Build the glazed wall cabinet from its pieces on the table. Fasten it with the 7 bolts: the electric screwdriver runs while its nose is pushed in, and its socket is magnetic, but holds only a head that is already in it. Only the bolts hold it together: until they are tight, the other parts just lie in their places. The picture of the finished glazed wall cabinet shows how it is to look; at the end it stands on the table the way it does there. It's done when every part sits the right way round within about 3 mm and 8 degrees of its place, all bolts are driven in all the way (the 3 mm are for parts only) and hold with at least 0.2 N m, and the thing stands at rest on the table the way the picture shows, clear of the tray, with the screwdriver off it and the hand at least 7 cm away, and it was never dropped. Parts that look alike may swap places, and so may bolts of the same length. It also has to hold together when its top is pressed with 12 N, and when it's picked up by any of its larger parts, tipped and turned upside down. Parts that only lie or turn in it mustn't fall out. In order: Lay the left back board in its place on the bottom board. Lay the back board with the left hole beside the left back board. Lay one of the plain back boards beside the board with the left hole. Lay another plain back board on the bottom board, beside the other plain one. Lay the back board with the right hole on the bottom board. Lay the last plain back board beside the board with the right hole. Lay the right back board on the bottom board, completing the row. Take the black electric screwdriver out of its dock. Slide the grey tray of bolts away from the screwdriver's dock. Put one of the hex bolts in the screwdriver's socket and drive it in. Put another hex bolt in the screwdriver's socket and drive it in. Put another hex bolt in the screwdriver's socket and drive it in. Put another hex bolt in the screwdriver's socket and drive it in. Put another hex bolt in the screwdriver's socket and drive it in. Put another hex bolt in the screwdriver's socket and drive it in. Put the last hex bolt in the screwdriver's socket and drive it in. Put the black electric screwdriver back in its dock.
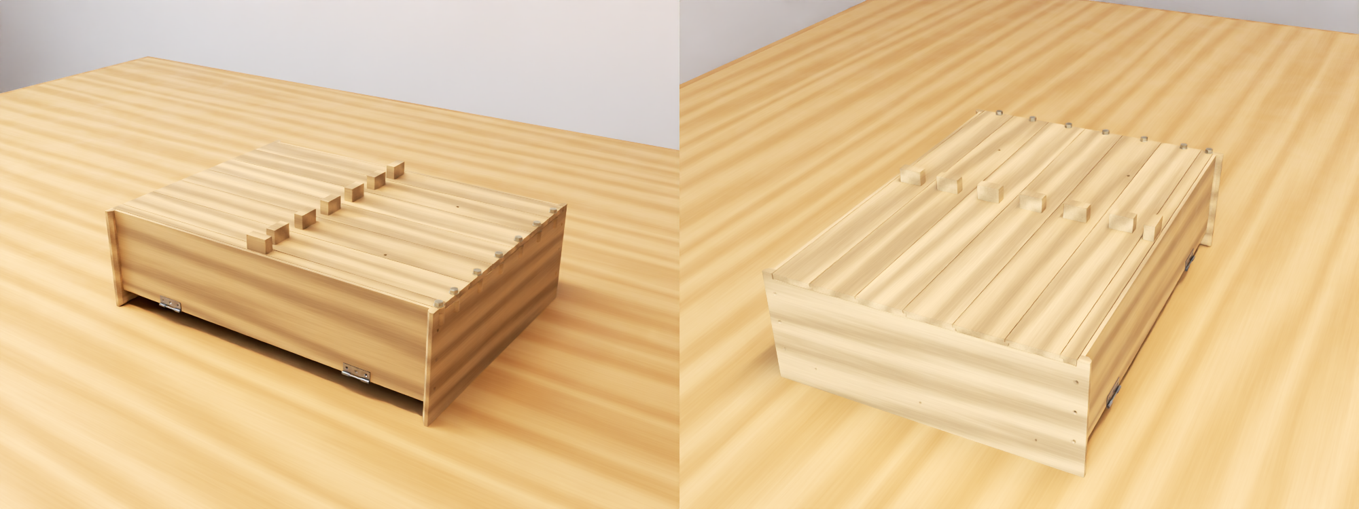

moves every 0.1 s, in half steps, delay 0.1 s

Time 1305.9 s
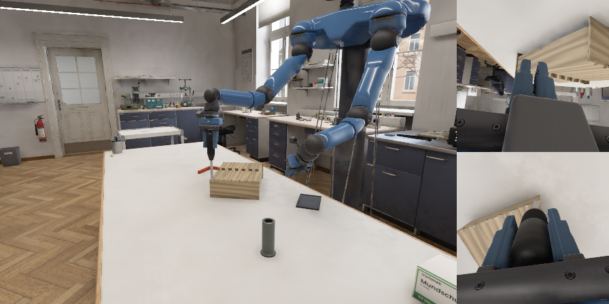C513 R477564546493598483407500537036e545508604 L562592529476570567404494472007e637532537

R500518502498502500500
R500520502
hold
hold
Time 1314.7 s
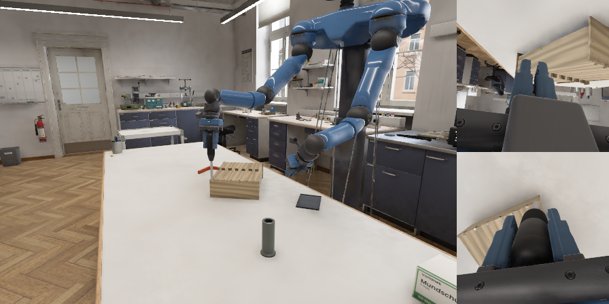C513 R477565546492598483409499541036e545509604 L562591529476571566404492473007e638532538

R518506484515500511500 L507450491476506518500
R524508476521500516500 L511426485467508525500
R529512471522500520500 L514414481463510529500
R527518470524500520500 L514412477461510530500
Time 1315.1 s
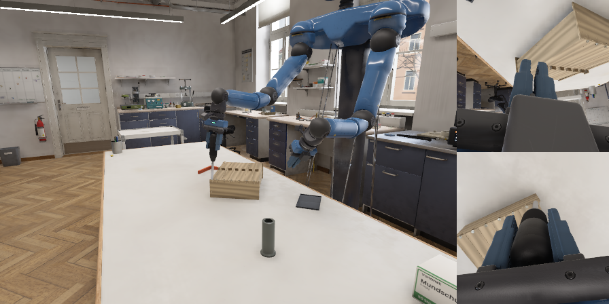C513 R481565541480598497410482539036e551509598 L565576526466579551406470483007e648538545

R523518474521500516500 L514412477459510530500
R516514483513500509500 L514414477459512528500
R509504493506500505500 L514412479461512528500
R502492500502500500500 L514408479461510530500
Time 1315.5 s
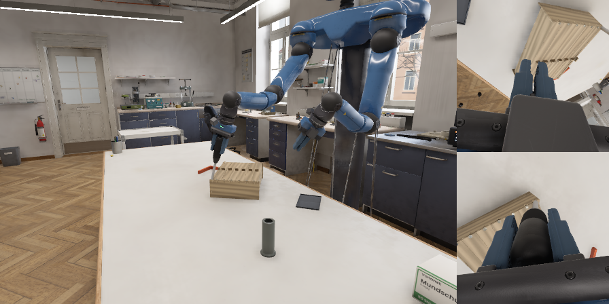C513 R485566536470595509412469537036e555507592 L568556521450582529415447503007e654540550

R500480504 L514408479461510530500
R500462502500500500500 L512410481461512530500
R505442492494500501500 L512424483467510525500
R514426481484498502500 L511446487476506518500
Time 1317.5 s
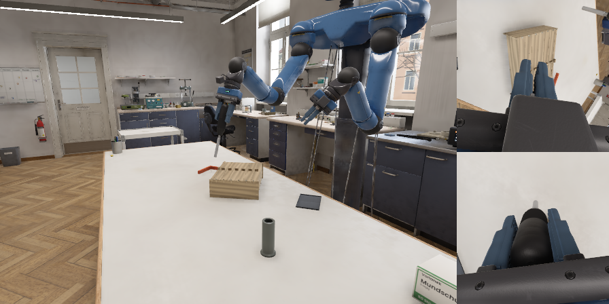C513 R491531523470593477412483543036e558510590 L572533514432573508433433532007e660541548

B511543491
B513552489
B514558487
B515560486
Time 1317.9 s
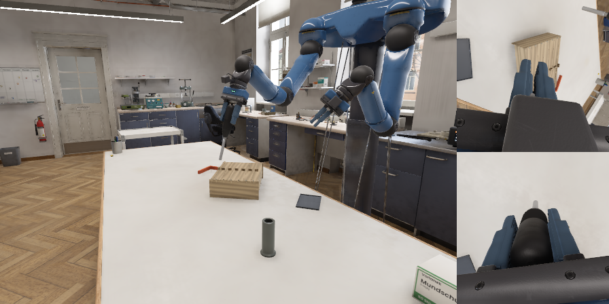C513 R499531506469593478413482546036e567510573 L579534495432573510434433534007e668541528

B515558487
B513553488
B511546489
B510537491
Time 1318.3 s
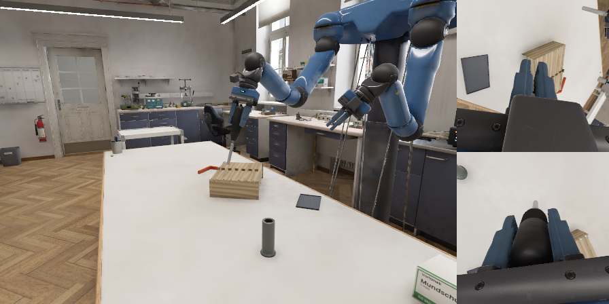C513 R506531490468593480415482549036e576510554 L585534475432572513435433536007e675541506

B507525494
B503513497
B501507499
B502513497
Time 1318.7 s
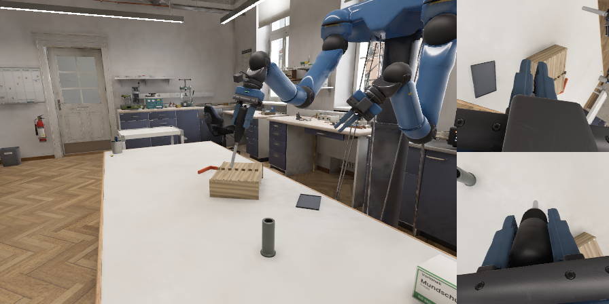C513 R508531484468593480415482550036e579510548 L587534469433572514436433537007e677541498

B504526493
B505539490
B507548489
B509555488
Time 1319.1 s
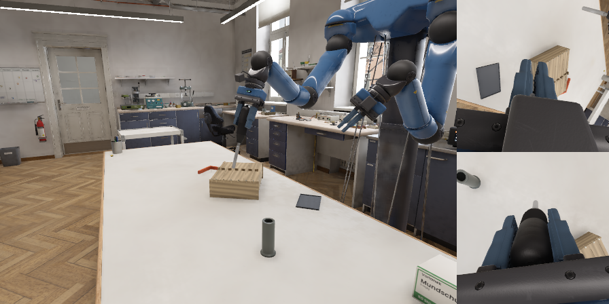C513 R512531477468593480417483553036e585510537 L591533460433573515436433539007e682541485

B509558487
B509558486
B509555485
B508550487
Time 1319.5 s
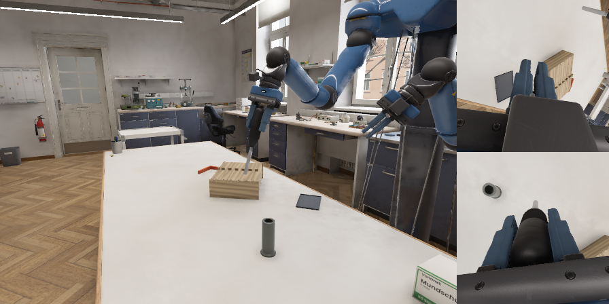C513 R520531459467593482419482556036e595510518 L598534439434572519438433541007e690541461

B506543489
B505533492
B503521495
B501509498
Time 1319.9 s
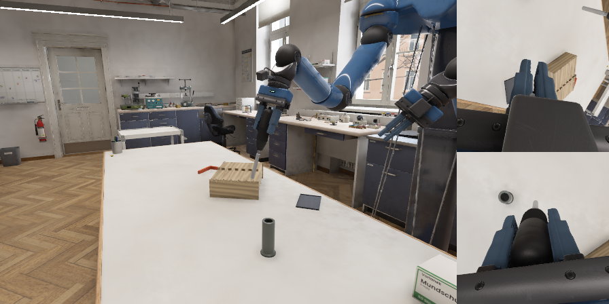C513 R524531449466593483421482558036e601510506 L602534426434572521440433543007e694541447

B501507498
B501515496
B501527494
B501537492
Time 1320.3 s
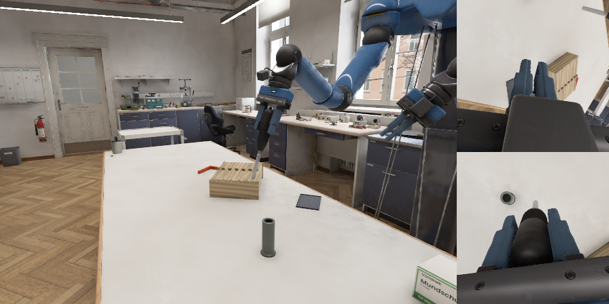C513 R525531449467593482421483559036e604510502 L602533425435573520440434545007e696541442

B502546490
B503553489
B503556488
B503556486
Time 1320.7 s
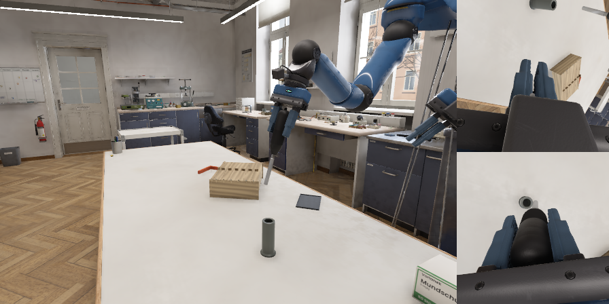C513 R535531431466593485423482561036e613510485 L611534405435572523442433546007e704541422

B503554486
B503551488
B503546489
B502539491
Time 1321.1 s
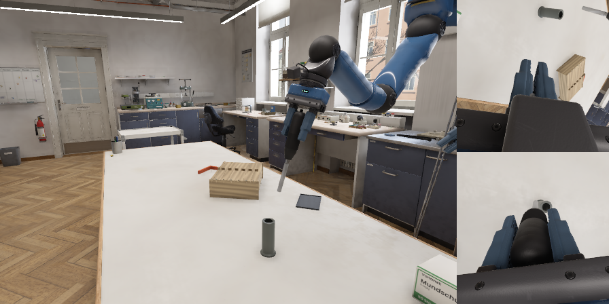C513 R541531419465593486426482565036e622510468 L616534389436573526443433548007e710541402

B501530494
B501519496
hold
hold
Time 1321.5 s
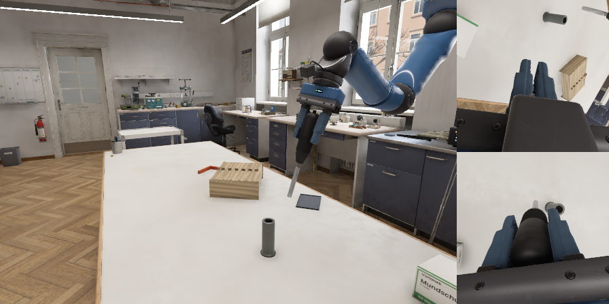C513 R544531411465593487427482565036e626510461 L619534381436572527444433548007e713541393

hold
hold
hold
hold
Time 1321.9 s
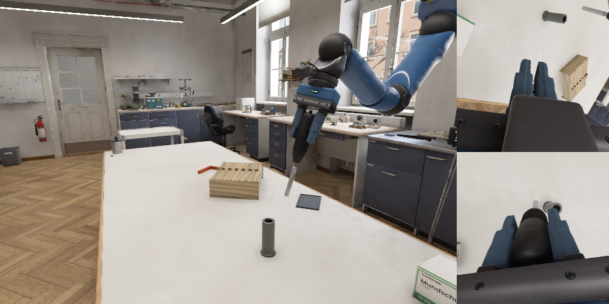C513 R543531414465593486427482566036e625510461 L618534384437573526444433549007e712541394

hold
hold
hold
hold
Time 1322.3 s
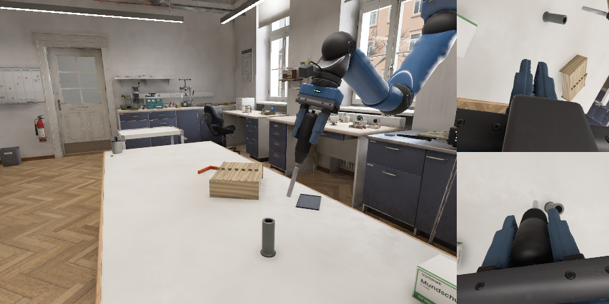C513 R544531413465593486427482566036e626510461 L619534382436573526444433549007e713541393

hold
hold
hold
hold
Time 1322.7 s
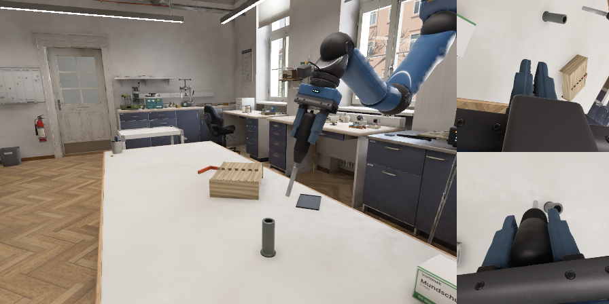C513 R543531413465593486427482566036e626510461 L618534383436573526444433549007e713541394

hold
hold
hold
hold
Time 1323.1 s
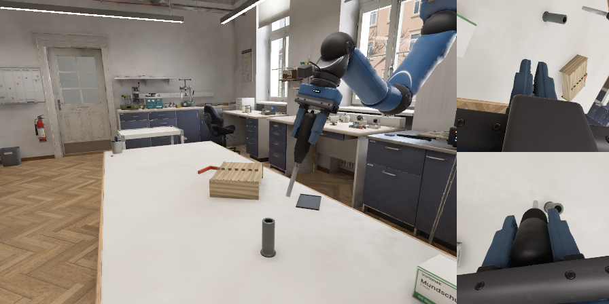C513 R543531413465593486427482566036e626510461 L618534383437573526444433549007e713541393

hold
R502500500 L502504500
R502512500e500514500 L502514500e500514500
R502526500e500530500 L502526500e498530500
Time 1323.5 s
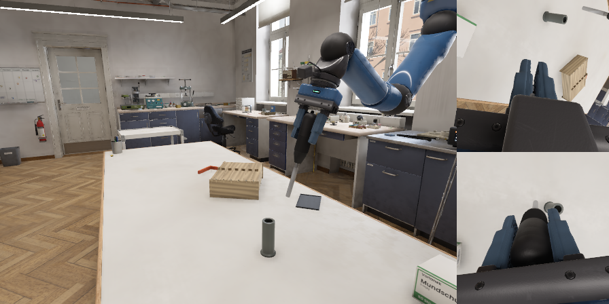C513 R544533413465593486427482566036e626511461 L619535383436573526444433549007e713542394

R502536500e500542500 L500538500e496542498
R500544500e500550500 L500546500e498550500
R500554500e498558500 L500556500e498558500
R502560500e498566500 L502562500e498568500
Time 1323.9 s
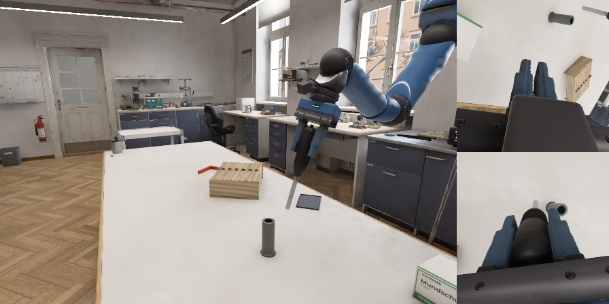C513 R543544413465593486427482566036e626521461 L618546383437573526444433549007e713552394

R502560500e496572498 L502564502e494576497
R502562500e494578495 L502566502e490586495
R502560500e490584495 L502564500e485592493
R502556500e489584493 L504560500e481596490
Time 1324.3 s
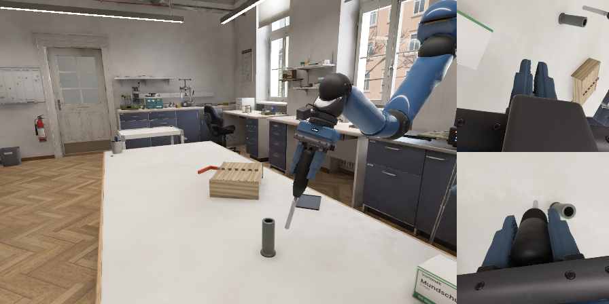C513 R544558413465592486427482566036e627533462 L618560383437573527444434549007e715562395

R500550500e487582491 L504552500e477598490
R500540500e485576491 L502544500e475594488
R500526500e483566490 L502532500e473584487
R500512500e483552490 L504518502e473568487
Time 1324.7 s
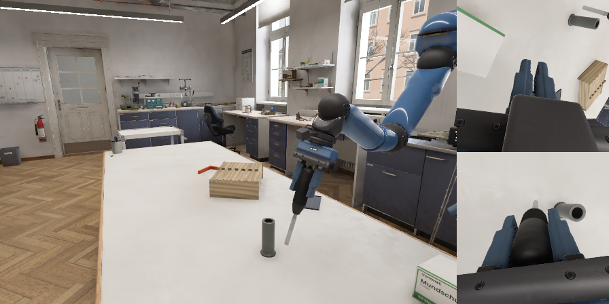C513 R544568413465592486427482566036e627543462 L618570383437573527444433549007e715572395

R500502500e487534491 Le477550490
Le483530492
L500498500
hold
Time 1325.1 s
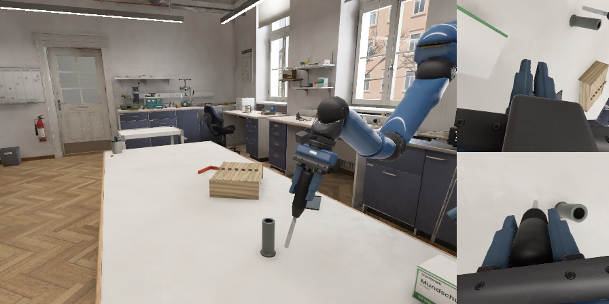C513 R543568413465593486427482566036e625547461 L618571383436573526444433549007e712579393

hold
hold
hold
hold
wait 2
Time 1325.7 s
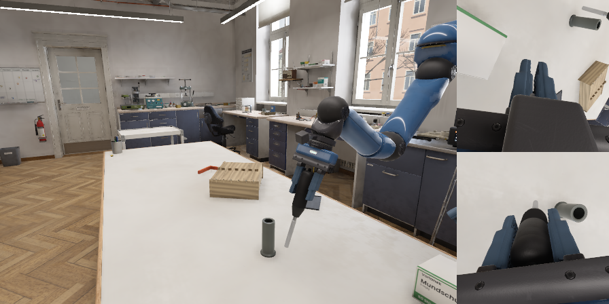C513 R543568413465593486427482566036e626547461 L618571383437573526444433549007e712579393

hold
R498486504
R489470509500502498500
R480448518499506494500
R473428530499508490500
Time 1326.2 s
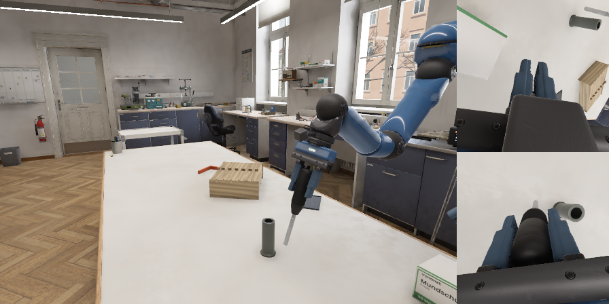C513 R542564414466593486427483566036e622543461 L619571383436573526444433549007e712579393

R466424541499508486500
R459430550498510484500
R452454558498512484500
R448482561498514482500
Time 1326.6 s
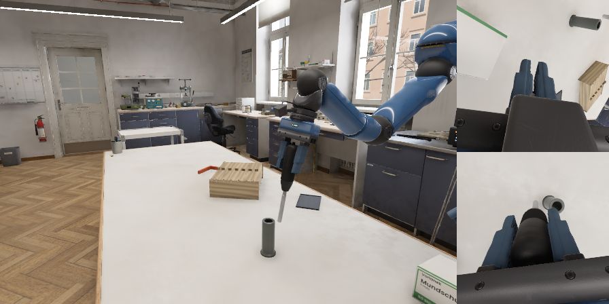C513 R533550424476596487431492572036e610528464 L619571383436573526444433549007e712579393

R455506552500512484500
R468518537499508490500
R484516519500506496500
R497504506
